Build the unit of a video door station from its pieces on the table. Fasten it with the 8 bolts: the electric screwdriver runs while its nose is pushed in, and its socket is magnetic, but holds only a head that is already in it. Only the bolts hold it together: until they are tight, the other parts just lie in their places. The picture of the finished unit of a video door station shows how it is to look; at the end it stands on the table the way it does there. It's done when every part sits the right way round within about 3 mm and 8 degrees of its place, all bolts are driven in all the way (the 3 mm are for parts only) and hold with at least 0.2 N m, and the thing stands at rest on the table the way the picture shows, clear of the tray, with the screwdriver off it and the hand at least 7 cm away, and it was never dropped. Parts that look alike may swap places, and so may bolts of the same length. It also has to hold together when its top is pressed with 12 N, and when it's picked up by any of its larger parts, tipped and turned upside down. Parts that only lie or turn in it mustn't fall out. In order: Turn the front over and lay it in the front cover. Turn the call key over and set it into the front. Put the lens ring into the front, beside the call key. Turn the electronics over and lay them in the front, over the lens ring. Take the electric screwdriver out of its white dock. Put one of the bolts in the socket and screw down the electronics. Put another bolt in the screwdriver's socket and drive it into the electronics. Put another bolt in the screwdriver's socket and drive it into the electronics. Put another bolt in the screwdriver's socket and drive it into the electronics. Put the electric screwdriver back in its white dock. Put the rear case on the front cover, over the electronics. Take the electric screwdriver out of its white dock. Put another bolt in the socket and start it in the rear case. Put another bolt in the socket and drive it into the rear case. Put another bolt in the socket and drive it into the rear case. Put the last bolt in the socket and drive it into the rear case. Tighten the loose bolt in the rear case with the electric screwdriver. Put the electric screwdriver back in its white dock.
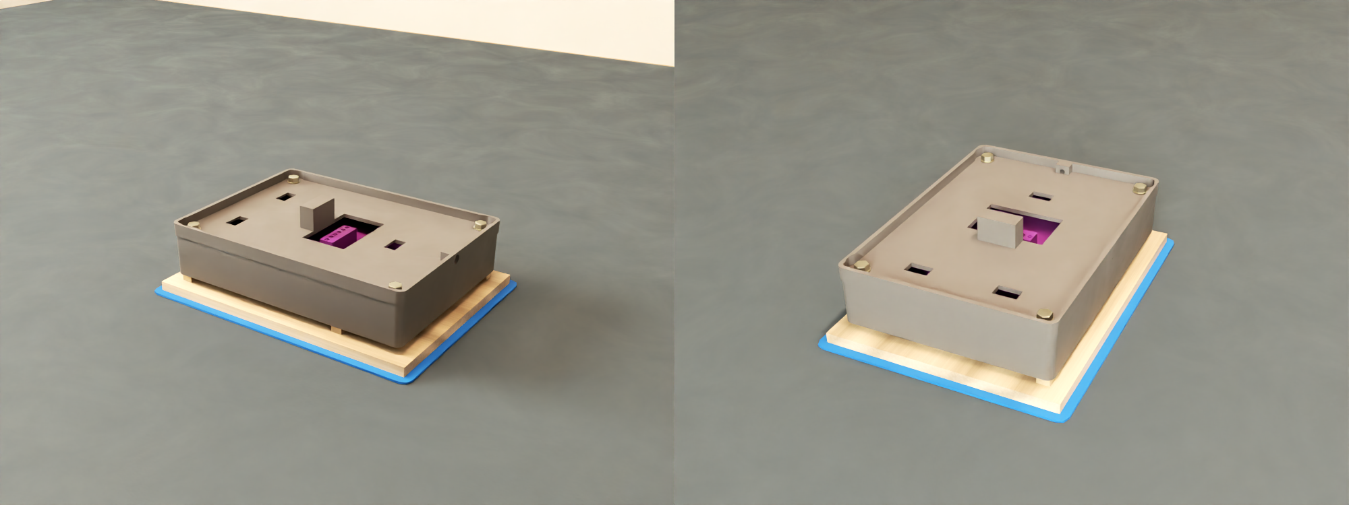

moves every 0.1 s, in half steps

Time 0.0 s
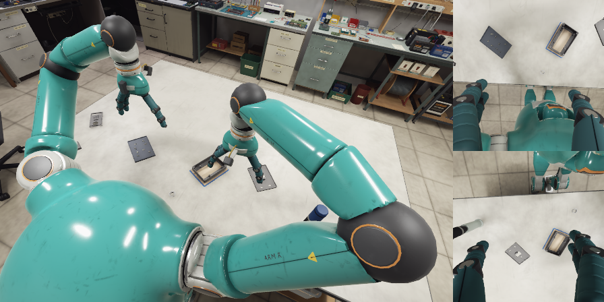C549 R516619335500600500407500537126t500425646i512574647m488574647e553560269 L443607373500600500593500463126t500575645i512426647m488426647e381584395

hold
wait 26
R500492500e488486493 L500492500
R499478497e472462484 L499478497e498478495
R499462497503500499500e465442479 L497462497503500499500e495460491
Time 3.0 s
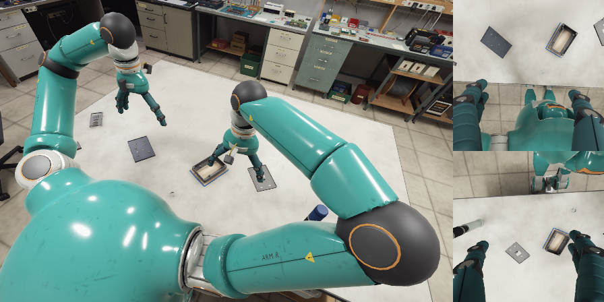C549 R516617335500600500407500537126t500425646i512574647m488574647e550557268 L443605373500600500593500463126t500575645i512426647m488426647e381582395

R499450497e475434483 L499450497e494448489
R499442497e483430489 L499440497e495438485
R499436497500500500500e488424493 L499436497e494432482
R499432497503500499500e492418492 L499434497503500499500e491430479
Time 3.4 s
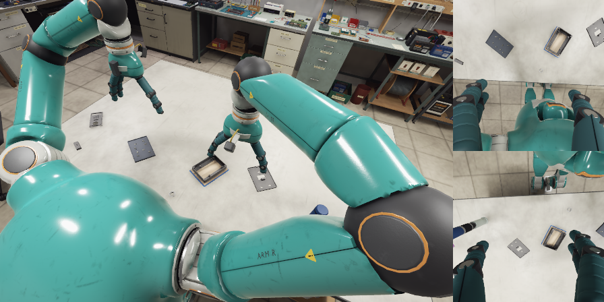C549 R516604334500600502407500537126t500425646i512574647m488574647e544543264 L442592372501600501593500463126t500575645i512426647m488426647e379569391

R499432497e496412494 L500432496e490428476
R501440498e499410497 L499438497e490434476
R502454501e503416503 L502452501e492448477
R501468503499500502500e507428509 L502468505497500501500e494464478
